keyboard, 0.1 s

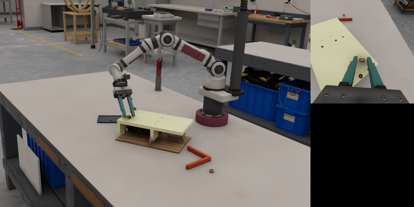R -99 585 1555, 31 71 -64, -90 -1 -44, 30. Camera 699, 1 32 95, 100 -4 0

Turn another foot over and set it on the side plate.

> s1 i3 j2
